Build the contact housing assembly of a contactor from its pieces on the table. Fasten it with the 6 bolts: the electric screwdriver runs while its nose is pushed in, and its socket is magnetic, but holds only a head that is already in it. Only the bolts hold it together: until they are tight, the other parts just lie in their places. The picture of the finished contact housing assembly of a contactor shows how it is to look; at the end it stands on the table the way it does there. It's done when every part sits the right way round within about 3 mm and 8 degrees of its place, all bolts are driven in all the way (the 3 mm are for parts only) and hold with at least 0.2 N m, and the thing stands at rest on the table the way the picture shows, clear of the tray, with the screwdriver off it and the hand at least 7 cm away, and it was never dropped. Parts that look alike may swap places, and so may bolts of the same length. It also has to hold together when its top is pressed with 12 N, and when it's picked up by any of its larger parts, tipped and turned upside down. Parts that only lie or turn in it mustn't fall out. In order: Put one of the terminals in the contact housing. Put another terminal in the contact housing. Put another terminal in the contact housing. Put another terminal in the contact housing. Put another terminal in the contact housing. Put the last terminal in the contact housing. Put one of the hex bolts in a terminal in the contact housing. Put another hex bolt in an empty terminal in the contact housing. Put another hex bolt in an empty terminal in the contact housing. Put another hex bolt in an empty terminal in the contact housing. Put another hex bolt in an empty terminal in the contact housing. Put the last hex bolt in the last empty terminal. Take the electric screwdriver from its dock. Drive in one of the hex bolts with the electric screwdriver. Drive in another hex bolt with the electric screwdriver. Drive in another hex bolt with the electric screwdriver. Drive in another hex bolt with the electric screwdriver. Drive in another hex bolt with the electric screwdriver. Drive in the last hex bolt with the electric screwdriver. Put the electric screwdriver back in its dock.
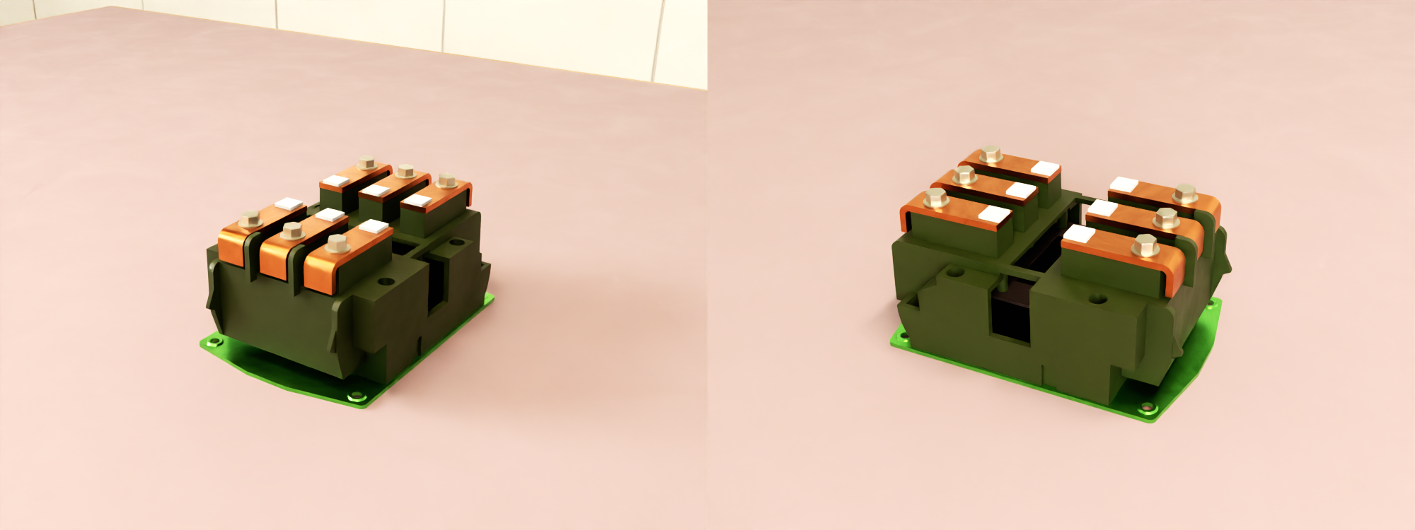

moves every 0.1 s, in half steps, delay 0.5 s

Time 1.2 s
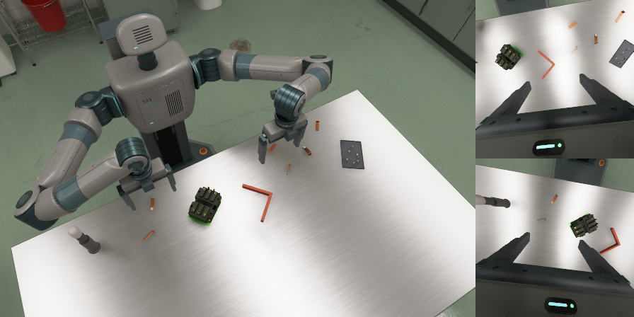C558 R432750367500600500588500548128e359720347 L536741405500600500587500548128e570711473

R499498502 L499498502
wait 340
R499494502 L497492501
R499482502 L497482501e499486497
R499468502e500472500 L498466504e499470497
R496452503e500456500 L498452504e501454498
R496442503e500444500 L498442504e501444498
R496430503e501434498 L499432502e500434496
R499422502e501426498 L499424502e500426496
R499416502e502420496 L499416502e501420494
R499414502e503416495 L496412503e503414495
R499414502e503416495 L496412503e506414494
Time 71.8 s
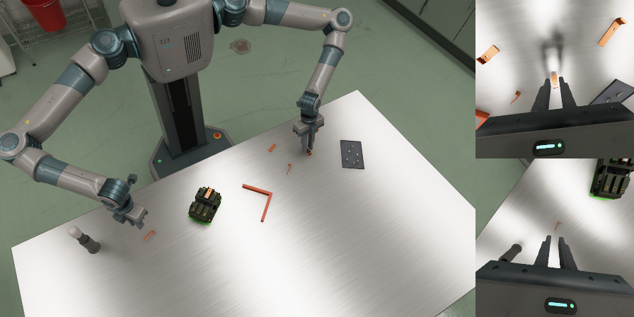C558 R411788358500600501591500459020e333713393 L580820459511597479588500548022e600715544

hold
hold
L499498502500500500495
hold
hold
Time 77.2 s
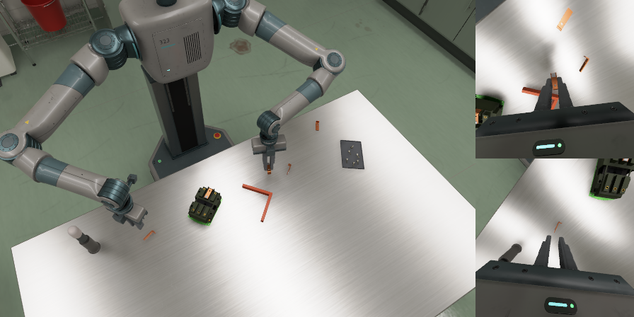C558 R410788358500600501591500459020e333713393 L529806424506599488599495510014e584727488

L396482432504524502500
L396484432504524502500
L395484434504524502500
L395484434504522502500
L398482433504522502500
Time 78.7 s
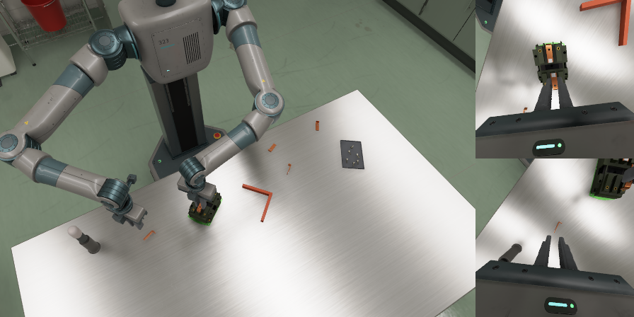C558 R410788358500600501591500459020e333713393 L464800381500600500592500461014e524723440

hold
hold
hold
hold
hold
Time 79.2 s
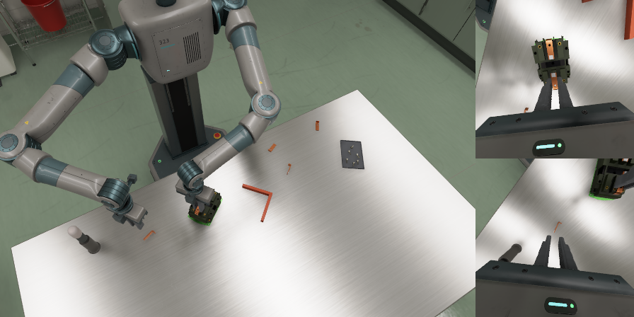C558 R410788358500600501591500459020e333713393 L463802380500600499592500460014e524723440

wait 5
L501500503
L501504503
L501510503
L501512503502500501500
L501512503
L501510503
L501508503
L501508503
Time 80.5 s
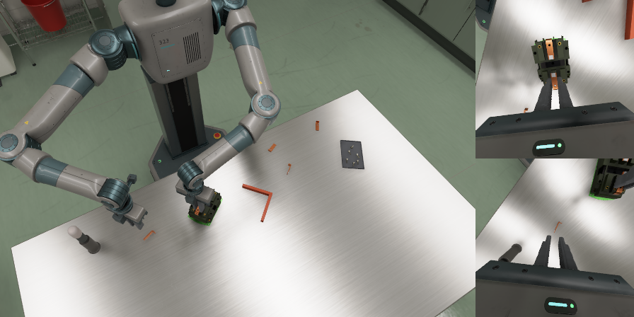C558 R410788358500600501591500459020e333713393 L463802380500600500592500460014e523724440

L503508504
L503506504
L502504505
L500502504
L500502504
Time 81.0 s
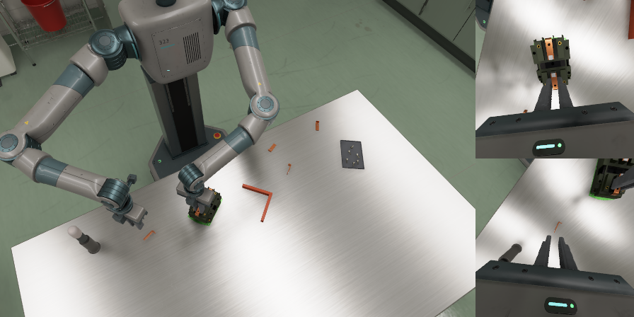C558 R410788358500600501591500459020e333713393 L463805380499600500592501460014e523725441

hold
hold
hold
hold
hold
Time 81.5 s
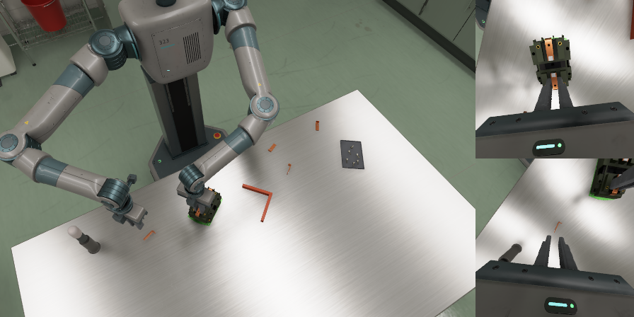C558 R410788358500600501591500459020e333713393 L463807380499600500592501460014e523726441

Le493478492
hold
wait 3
L501500503500500500500
hold
hold
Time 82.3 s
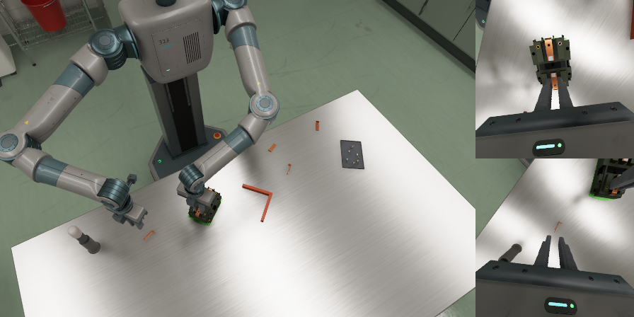C558 R410788358500600501591500459020e333713393 L463807380499600500592501460014e523723440

hold
hold
hold
L501500503500500500514
L501498503500500500505
L504498502500500500494
L501498503500500500500
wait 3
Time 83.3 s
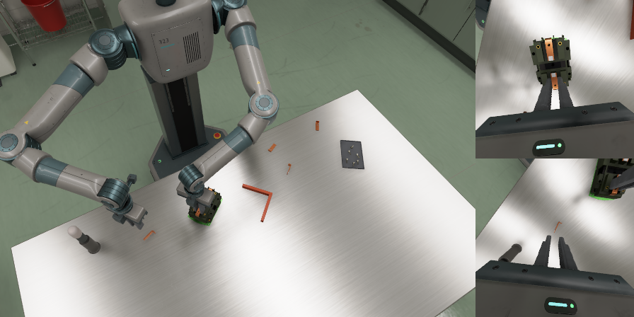C558 R410788358500600501591500459020e333713393 L463807380500600500592500460027e522723440

hold
L501498503500500500503
L501498503500500500503
L501498503500500500495
hold
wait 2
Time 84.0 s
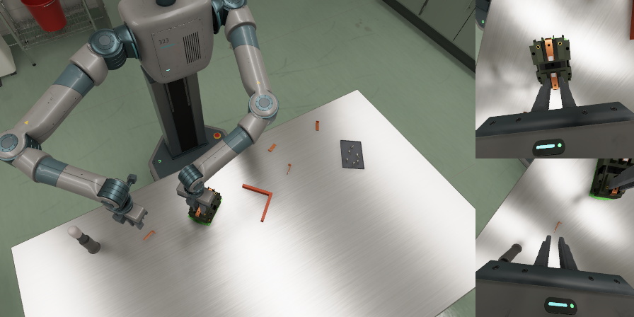C558 R410788358500600501591500459020e333713393 L463807380500600501592500460022e522723440

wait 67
L501496503
L501484503
L503468504500498500504
L515454510500486500500
L533450523500468500500
L557458533500446500500
L575474541500430500500
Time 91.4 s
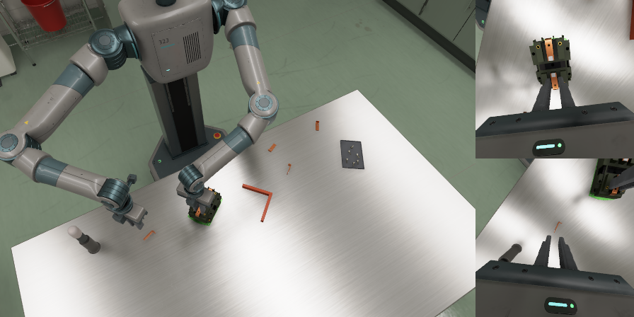C558 R410788358500600501591500459020e333713393 L463806380500600501592500460020e522722440

L586488547500420500500
L590492547502416501505
L590492547502416501500
L590492547502414501504
L590494549503414499500
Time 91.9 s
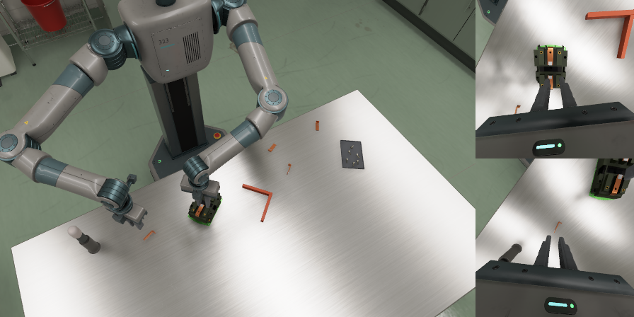C558 R410788358500600501591500459020e333713393 L472798385500600500599500488024e534718443

L591496550503414499500
L591496550501416498500
L590498549500416500503
L588504548500414500500
L586512547500414500500
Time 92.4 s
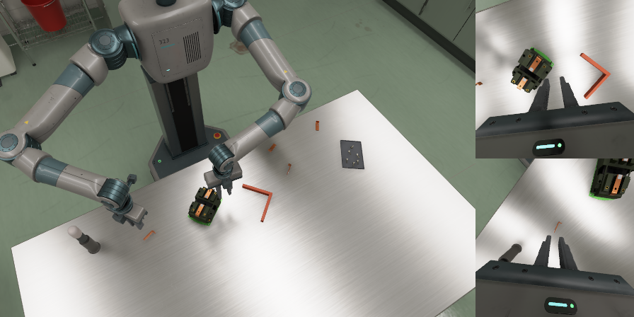C558 R410788358500600501591500459020e333713393 L492796395500600500586500550028e553719453

L586518547501414498500
L587524550502416501500
L587524550500416500500
L587524550500416500500
L586524547501414498500
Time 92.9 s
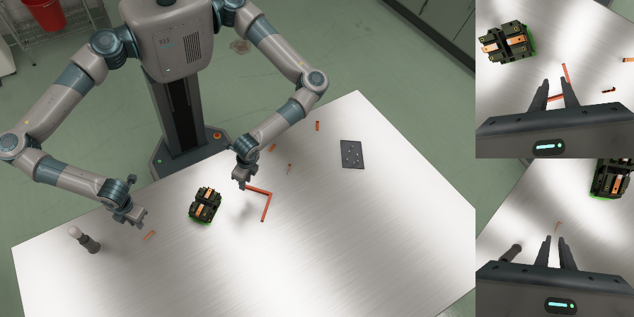C558 R410788358500600501591500459020e333713393 L511797405500600500537500593031e569721467

L587526545501414498500
R499498502 L589528546500414500500
L590528547500416500500
L590528549500416500500
L586530547501418498500
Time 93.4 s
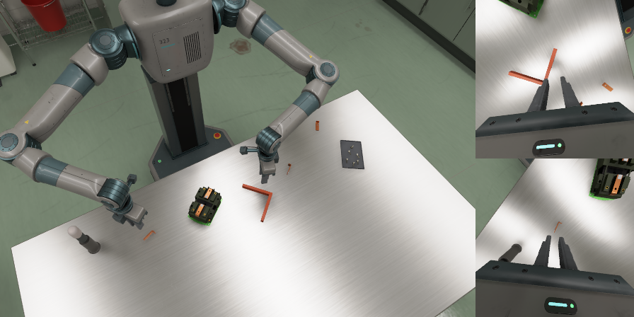C558 R410788358500600501591500459020e333713393 L530802415500600500473500596031e581725483

L568538537499434497500
L545546527498456499500
L521538516498476499500
L510520508
hold
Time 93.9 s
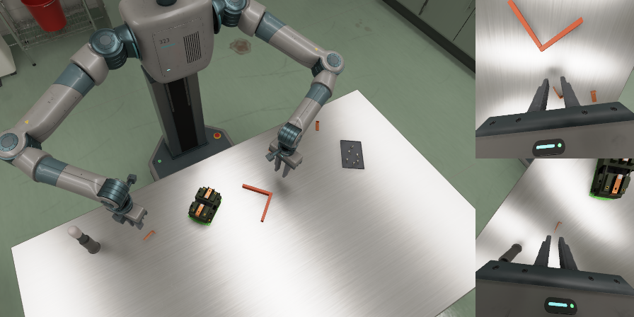C558 R410788358500600501591500459020e333713393 L550809425500600500420500560031e588729500

L501500503
hold
hold
hold
hold
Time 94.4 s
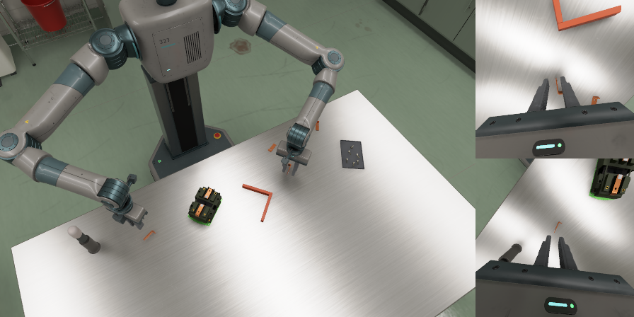C558 R410788358500600501591500459020e333713393 L556816428501600500409501542031e589732505

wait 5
L499498502500500500496
L497504501
L495512502502500501494
L495518502502500501494
L495518502502500501494
L496516503500500500494
L499514502
L501512503
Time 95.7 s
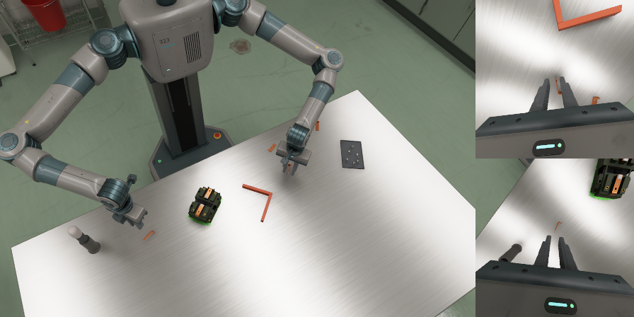C558 R410788358500600501591500459020e333713393 L556817428501600500409500542023e589733505

L501512503
L499510502
L499506502500500500495
L499502502
L499500502500500500497
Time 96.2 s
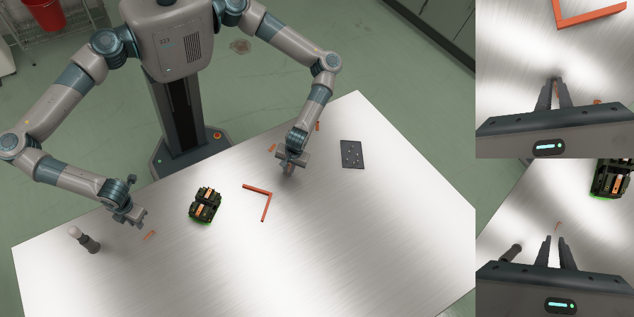C558 R410788358500600501591500459020e333713393 L555821428500600501409500542015e588735504

hold
L499500502499500502497
hold
hold
L501500503500500500504
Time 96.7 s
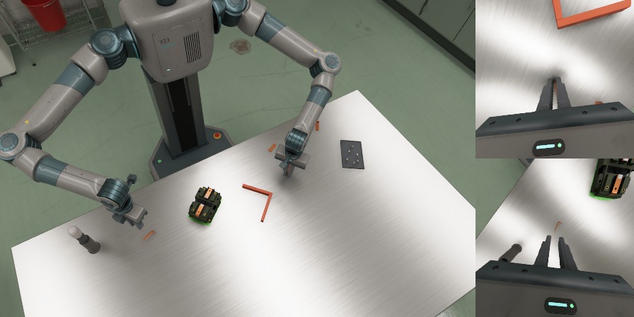C558 R410788358500600501591500459020e333713393 L555822428500600501409500542004e587736504

hold
hold
hold
hold
hold
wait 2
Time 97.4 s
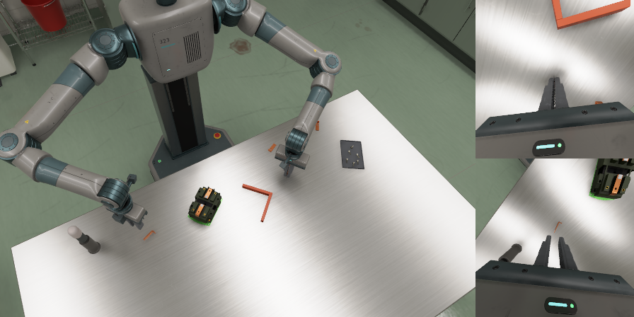C558 R410788358500600501591500459020e333713393 L555822428500600501409499542004e587736504

hold
hold
hold
Le492526507
hold
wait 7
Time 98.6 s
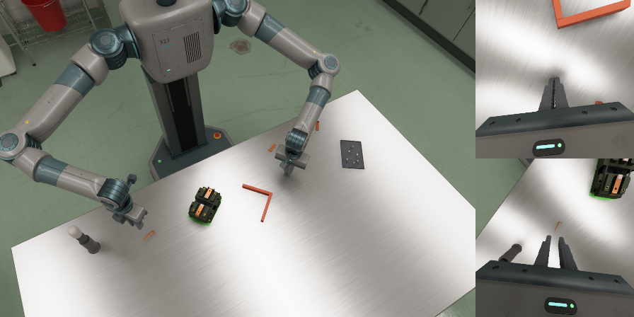C558 R410788358500600501591500459020e333713393 L555822428500600501409500542004e587739505

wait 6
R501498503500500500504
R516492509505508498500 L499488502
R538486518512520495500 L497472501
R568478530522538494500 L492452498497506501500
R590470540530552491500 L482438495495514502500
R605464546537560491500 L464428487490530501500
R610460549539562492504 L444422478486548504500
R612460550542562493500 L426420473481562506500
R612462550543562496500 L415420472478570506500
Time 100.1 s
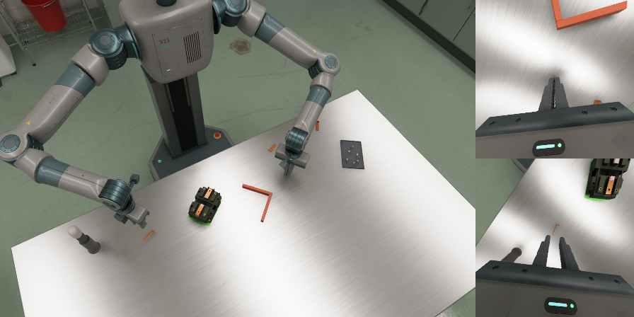C558 R416786360503600507586501449024e336714391 L555818428500600500410500543004e587737506

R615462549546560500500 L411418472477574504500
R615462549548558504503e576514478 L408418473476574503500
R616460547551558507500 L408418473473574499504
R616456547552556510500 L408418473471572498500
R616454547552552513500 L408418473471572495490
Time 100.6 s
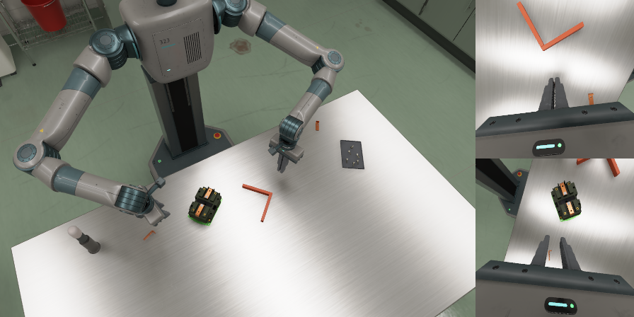C558 R440778370517593532555518418028e351717385 L542802423496599490431504572004e589731503

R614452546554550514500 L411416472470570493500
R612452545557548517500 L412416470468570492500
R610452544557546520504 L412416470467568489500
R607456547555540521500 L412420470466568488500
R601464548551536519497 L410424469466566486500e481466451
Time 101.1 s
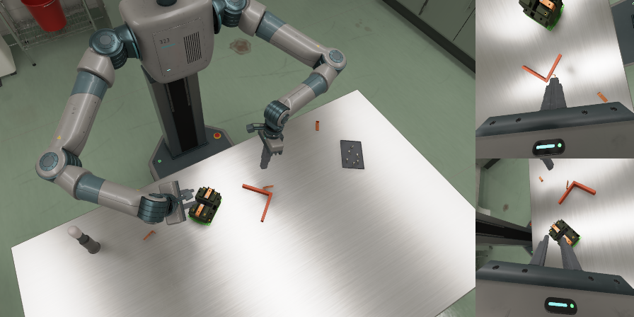C558 R465770380530578555515553417031e368721380 L522784417487596475480523595000e588725496

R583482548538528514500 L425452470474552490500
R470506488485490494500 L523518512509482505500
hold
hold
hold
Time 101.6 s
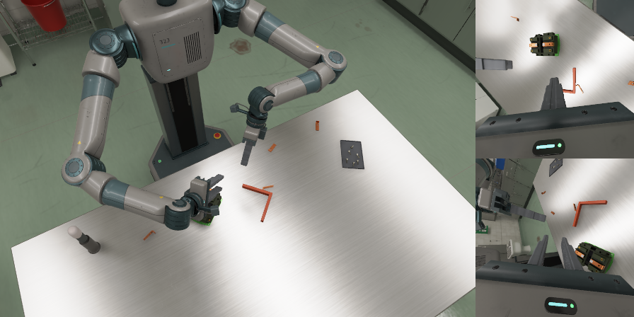C558 R490760390541556572481583447032e385725379 L503766409478589461532545583000e585719486

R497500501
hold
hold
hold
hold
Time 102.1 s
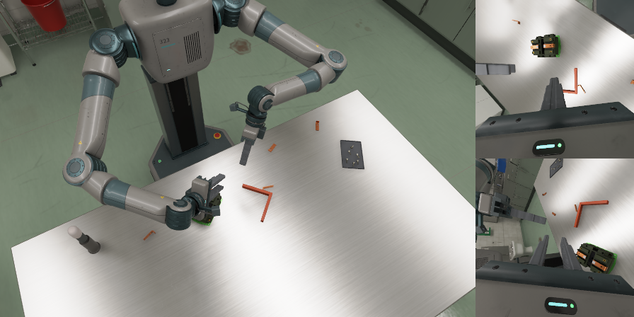C558 R486761389540559570485580441032e383724379 L505769411479590462525542587000e585720488

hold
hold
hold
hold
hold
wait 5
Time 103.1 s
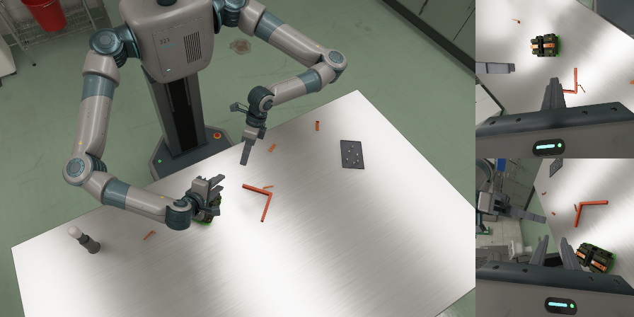C558 R486761388540559570485580441032e383724379 L506769411479590462524542587000e585720488

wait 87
L508510502504496497514
L524530502510490499508
L545556504518482496504
L563576509525474496500
L576590512528468495510
L579600514531466494500
L580600512530466491504
L578598511530464491500
L578598511529464489503
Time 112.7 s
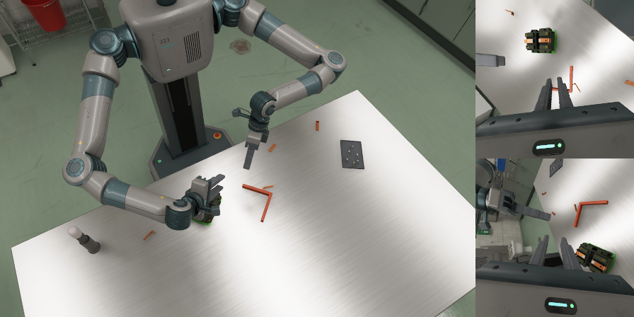C558 R486761388540559570485579441032e383724379 L512777411484594469517533593016e585722489

L577598513527466488500
L564592512522472489500
L542580507514480492500
L520558504507490495500
L506532501
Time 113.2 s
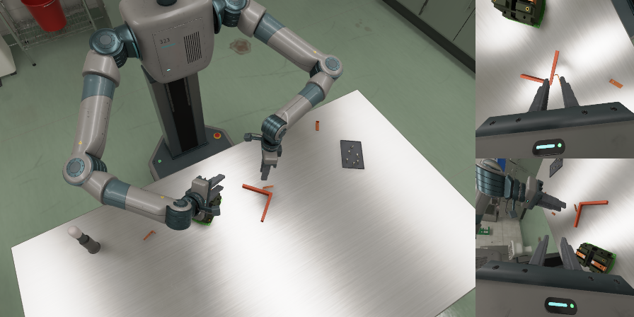C558 R486761388540559570485579441032e383724379 L530799413495599489492510599031e583728489

hold
hold
hold
hold
hold
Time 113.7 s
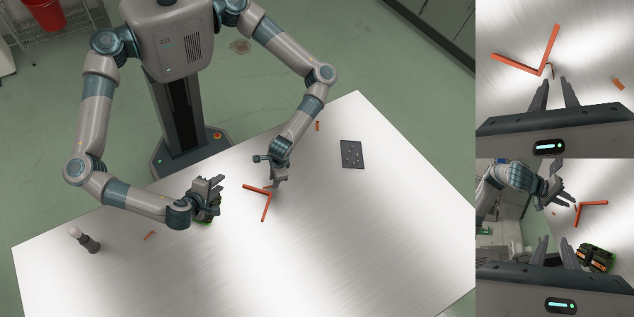C558 R486761388540559570485579441032e383724379 L539816414501600501478499598031e580734487

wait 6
L499500502500500500495
L499506502
L499514502499500502494
L499516502499500502494
L499516502500502500493
L500514500
L500514500
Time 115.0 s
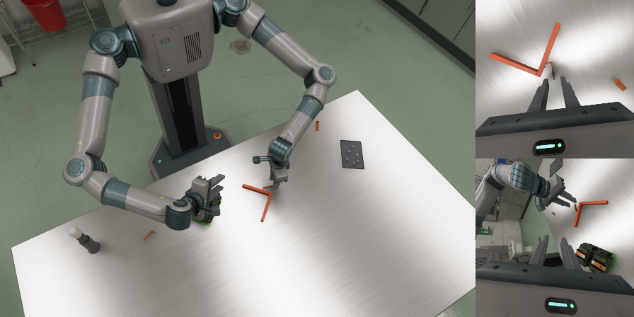C558 R486761388540559570485580441032e383724379 L539816414501600501478500598026e579735487

L499512502
L499508502
L499506502
L499504502499500502495
hold
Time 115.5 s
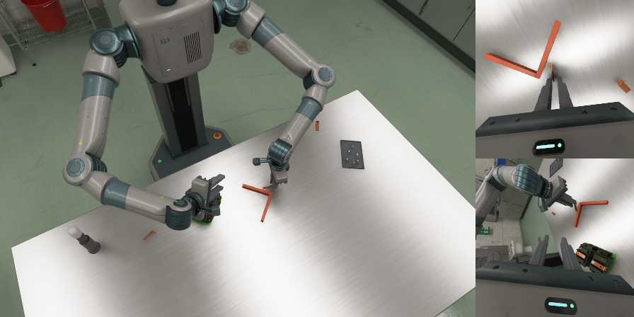C558 R486761388540559570485579441032e383724379 L539820414500600501479499598014e579736487

L499500502500500500497
L499498502
L499498502500500500497
hold
hold
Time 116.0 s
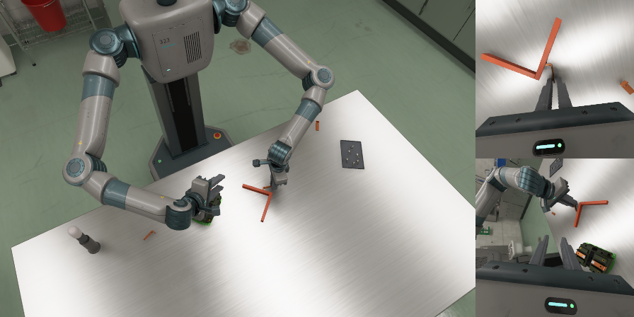C558 R486761388540559570485579441032e383724379 L539822414500600500479500598009e578737488

L501498503498500499504
hold
hold
L499498502
hold
hold
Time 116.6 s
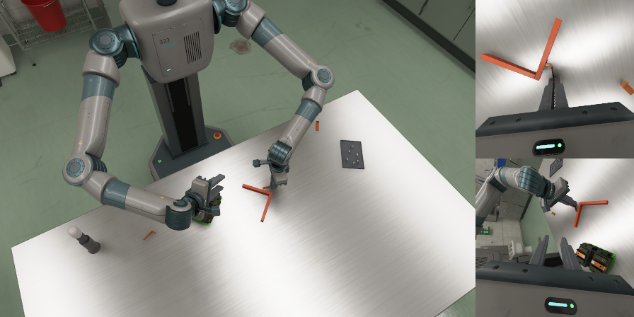C558 R486761388540559570485580441032e383724379 L539822414500600500479500598003e578737488

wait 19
R504494505500506509500 L499490502
R516488513500520525500 L499472502
R528478520498534542500 L497452501500498500500
R536472526497546555500 L497442501
R541468529497552560500 L491434500500490504500
R544472533496556562500 L484430500500476513500
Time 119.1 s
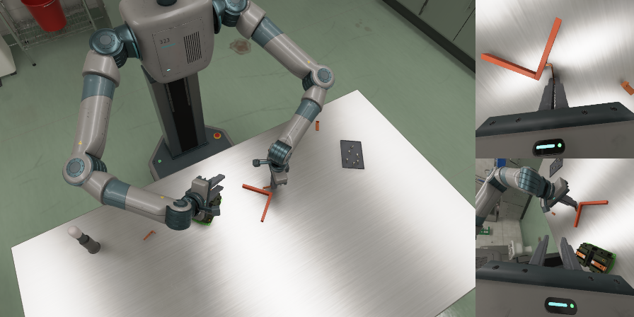C558 R486761388540560570484579441032e383724379 L539822414500600500479500598004e578737488

R541484534495550552500 L473424499496456523500
R534506534496536537500 L462428499497440530500
R523520529498522520500 L453434499499430536500
L449440497500426538500
R502506508 L448440495502426542500
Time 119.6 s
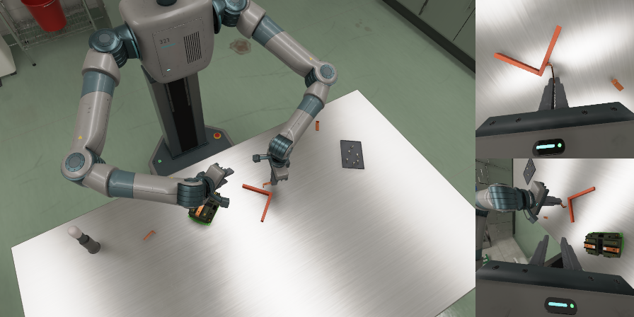C558 R494756394534575556437563454032e389711376 L538810414498600499473500596004e581732488

L451440494506428544500
L452436492509428546500
L454436493515430547500
L453436495519432549500
L450438496522434551500
